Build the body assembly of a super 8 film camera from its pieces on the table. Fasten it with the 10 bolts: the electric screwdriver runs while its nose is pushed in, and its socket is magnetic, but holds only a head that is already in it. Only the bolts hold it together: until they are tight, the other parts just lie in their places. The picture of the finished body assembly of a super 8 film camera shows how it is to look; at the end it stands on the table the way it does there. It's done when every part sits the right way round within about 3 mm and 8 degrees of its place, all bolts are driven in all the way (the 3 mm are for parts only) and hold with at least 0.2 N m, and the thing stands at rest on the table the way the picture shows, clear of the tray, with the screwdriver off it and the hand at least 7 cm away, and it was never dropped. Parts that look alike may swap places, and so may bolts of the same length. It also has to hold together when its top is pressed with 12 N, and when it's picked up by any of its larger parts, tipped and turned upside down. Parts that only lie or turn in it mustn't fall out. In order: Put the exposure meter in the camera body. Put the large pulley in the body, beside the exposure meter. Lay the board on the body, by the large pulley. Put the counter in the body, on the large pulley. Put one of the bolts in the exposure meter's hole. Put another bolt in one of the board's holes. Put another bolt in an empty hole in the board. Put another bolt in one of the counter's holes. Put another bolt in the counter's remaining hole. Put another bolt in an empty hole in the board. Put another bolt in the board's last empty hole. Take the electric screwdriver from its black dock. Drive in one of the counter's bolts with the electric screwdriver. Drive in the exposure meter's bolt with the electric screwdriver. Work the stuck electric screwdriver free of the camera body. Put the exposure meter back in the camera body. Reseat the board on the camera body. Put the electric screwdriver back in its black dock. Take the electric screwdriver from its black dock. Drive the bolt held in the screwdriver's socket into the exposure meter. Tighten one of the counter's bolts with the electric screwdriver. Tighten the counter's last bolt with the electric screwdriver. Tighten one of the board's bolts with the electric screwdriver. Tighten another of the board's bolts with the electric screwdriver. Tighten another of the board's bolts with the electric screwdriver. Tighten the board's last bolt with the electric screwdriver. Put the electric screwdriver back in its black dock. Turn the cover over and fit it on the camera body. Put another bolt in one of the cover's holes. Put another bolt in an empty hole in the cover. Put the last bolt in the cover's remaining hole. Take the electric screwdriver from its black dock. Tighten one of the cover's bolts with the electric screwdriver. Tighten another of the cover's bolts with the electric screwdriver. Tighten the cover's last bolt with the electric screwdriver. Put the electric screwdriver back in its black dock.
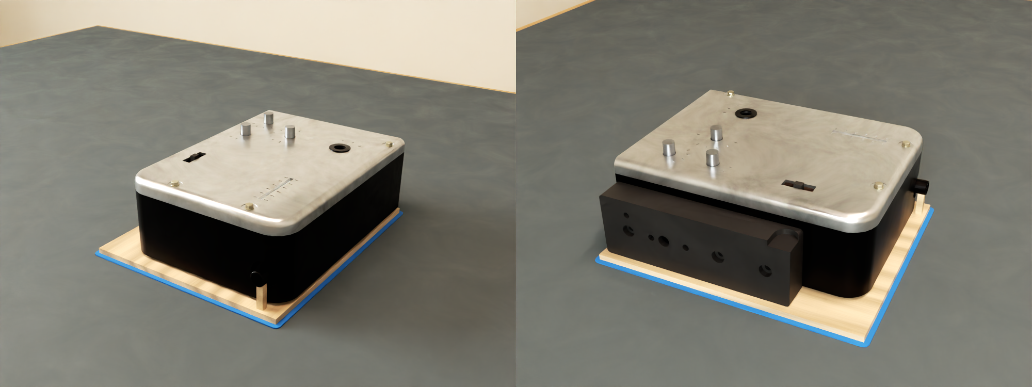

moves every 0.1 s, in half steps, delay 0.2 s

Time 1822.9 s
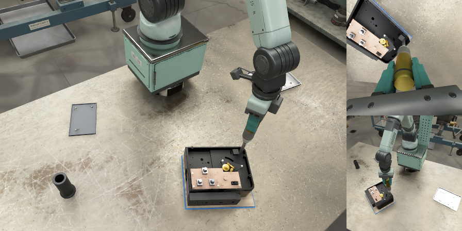C553 R569649355511599495556497583033e531536410

hold
hold
hold
hold
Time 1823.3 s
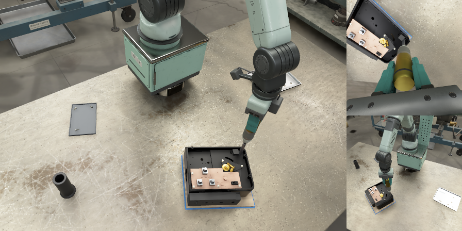C553 R569649355511599495556497583033e531536410

R497500499503500498500
R499500498
R498500497504500500500
hold
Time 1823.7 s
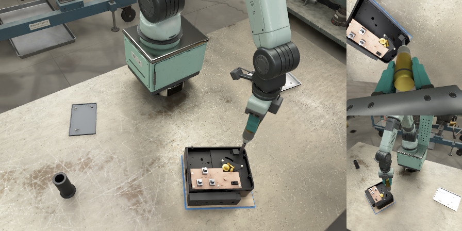C553 R570649355511599495556498583033e531536410

hold
hold
hold
hold
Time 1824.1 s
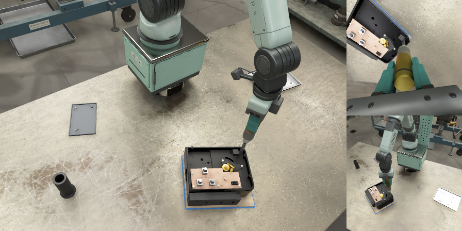C553 R570649355511599495556498583033e532537410

hold
hold
hold
hold
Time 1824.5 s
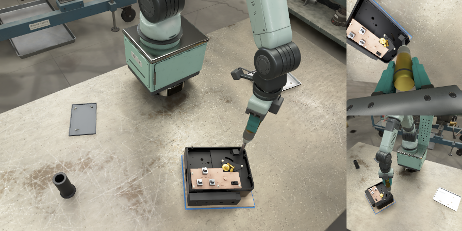C553 R570649355511599495556498583033e531537410

hold
hold
hold
hold
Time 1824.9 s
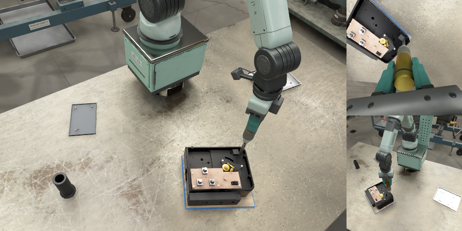C553 R570649355511599495556498583033e531537410

hold
hold
hold
R496498498
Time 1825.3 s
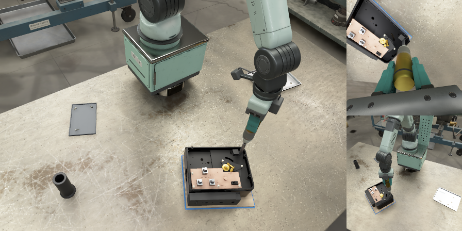C553 R570649355511599495556498583033e532537410

hold
hold
hold
R500500500503502501500
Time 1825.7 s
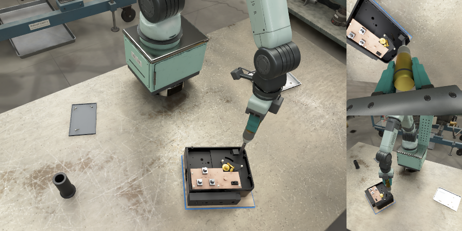C553 R570649355511599495556498583033e531537410

R503498501502500503500
R504498502500500504500
hold
hold
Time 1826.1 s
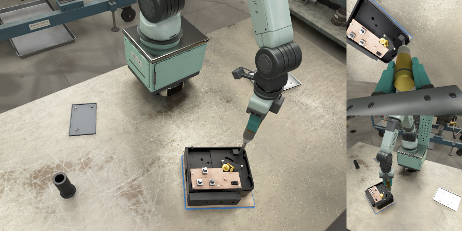C553 R570649356510599494556499583033e532537410

hold
hold
hold
hold
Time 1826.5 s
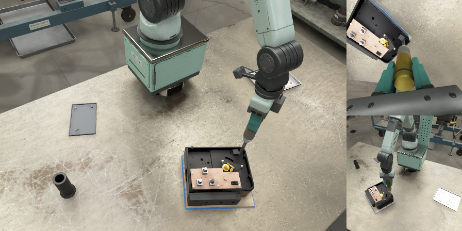C553 R571649356509599494557500582033e533537411

hold
hold
hold
hold
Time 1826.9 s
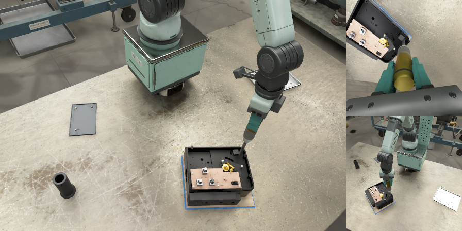C553 R571649356509599494557500582033e533537411

R500498500501500502500
R498498501
R499500503498500501500
R499500503
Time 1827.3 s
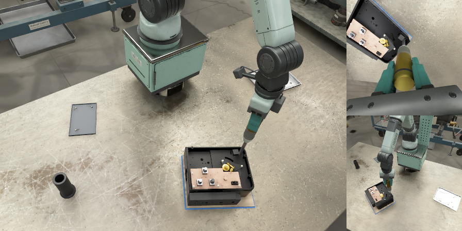C553 R571649356509599494557500582033e533537411

R501500502498500501500
hold
hold
hold
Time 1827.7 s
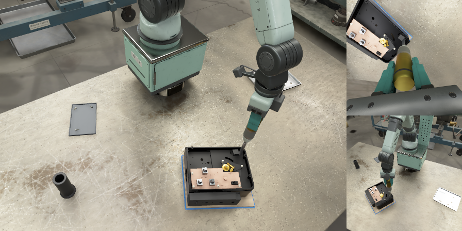C553 R571649357509599492557502582033e533536412

hold
R499502498
R500500500
hold
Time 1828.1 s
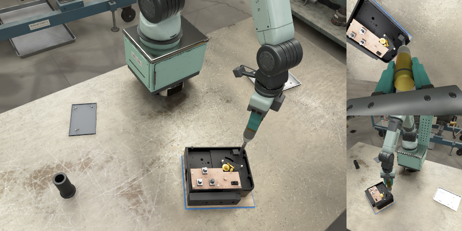C553 R571649357508599492557502582033e533536412

hold
R499500498
hold
hold
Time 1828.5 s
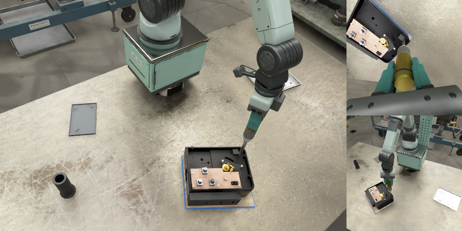C553 R571649357508599492557502582033e533536412

hold
hold
hold
hold
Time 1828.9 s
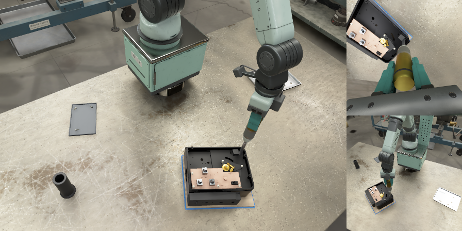C553 R571649357509599492557502582033e533536412

hold
hold
hold
hold
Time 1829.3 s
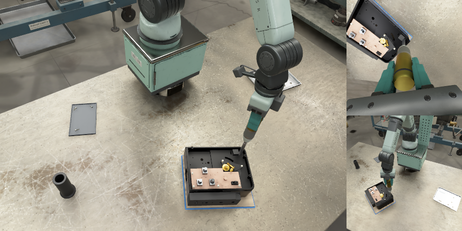C553 R571649357509599492557502582033e533536412

hold
hold
hold
hold
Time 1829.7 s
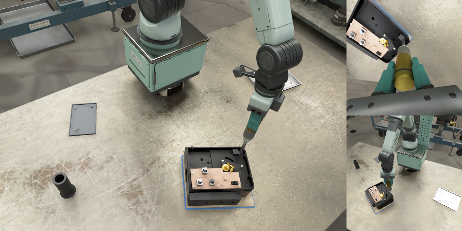C553 R571649357509599492557502582033e533536412

hold
hold
hold
hold
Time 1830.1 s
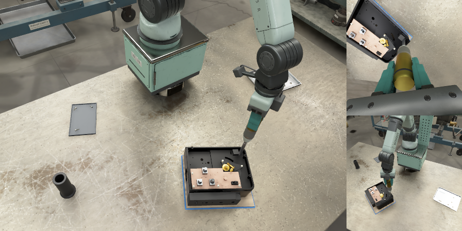C553 R571649357508599492557502582033e533536412

hold
hold
hold
hold
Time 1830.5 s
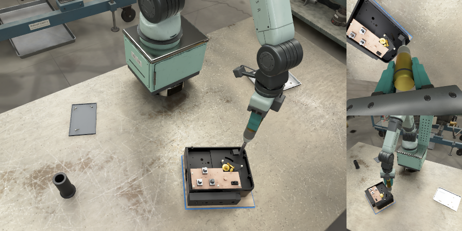C553 R571649357509599492557501582033e533536412

hold
hold
hold
hold
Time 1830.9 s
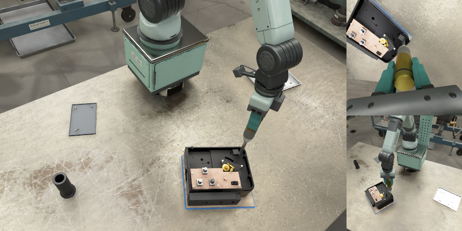C553 R571649357509599492557502582033e533536412

hold
hold
hold
hold
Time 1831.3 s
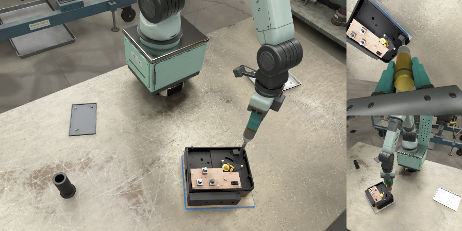C553 R571649357509599492557502582033e533536412

hold
hold
hold
hold
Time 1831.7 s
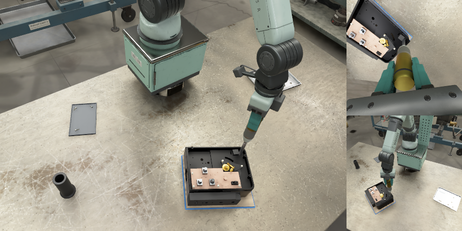C553 R571649357509599492557502582033e533536412

hold
hold
hold
hold
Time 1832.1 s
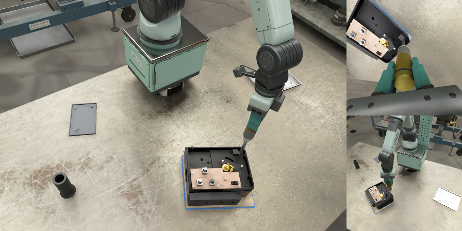C553 R571649357509599492557502582033e533536412

hold
hold
hold
hold
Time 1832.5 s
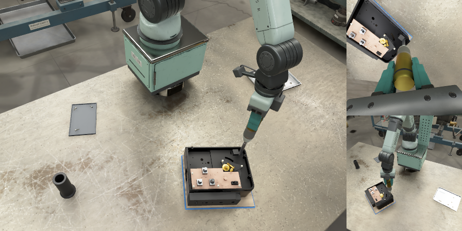C553 R571649357509599492557502582033e533536412

hold
hold
hold
hold
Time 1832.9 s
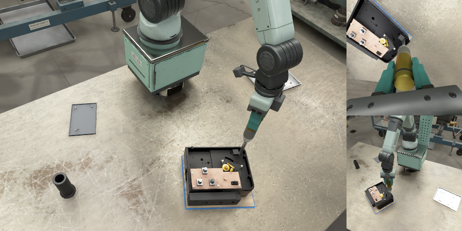C553 R571649357509599492557502582033e533536412

hold
hold
hold
hold
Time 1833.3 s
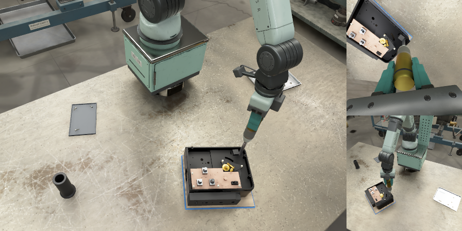C553 R571649357509599492557502582033e533536412

hold
hold
hold
hold
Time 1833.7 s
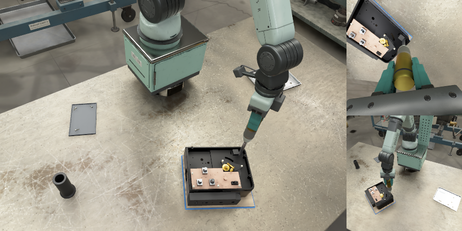C553 R571649357508599492557501582033e533536412

hold
hold
hold
hold
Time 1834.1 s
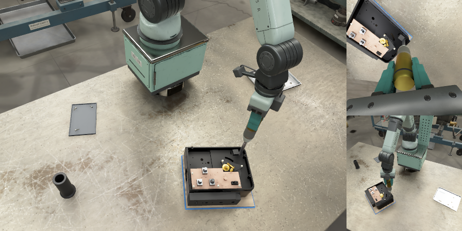C553 R571649357508599492557502582033e533536412

hold
hold
hold
hold
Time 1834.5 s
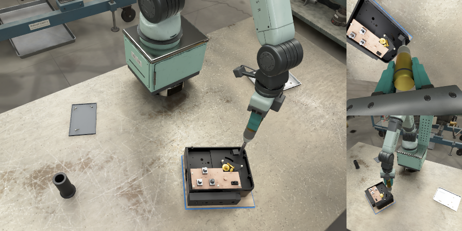C553 R571649357508599492557501582033e533536412

hold
hold
hold
hold
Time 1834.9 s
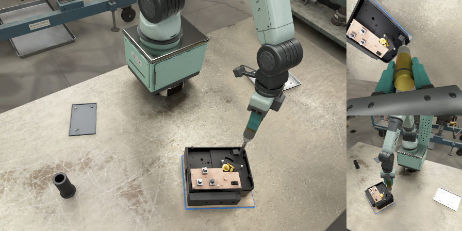C553 R571649357508599492557502582033e533536412

hold
hold
hold
hold
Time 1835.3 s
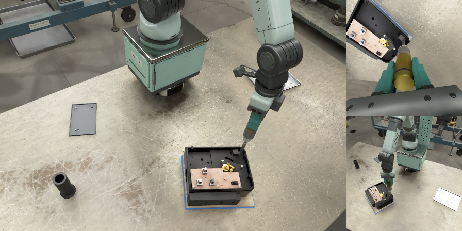C553 R571649357508599492557502582033e533536412

hold
hold
hold
hold
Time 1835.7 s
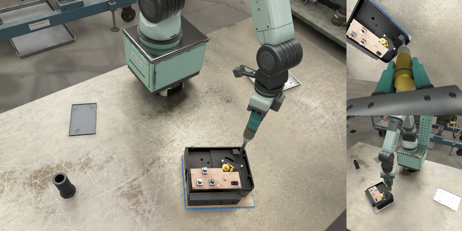C553 R571649357509599492557501582033e533536412

hold
hold
hold
hold
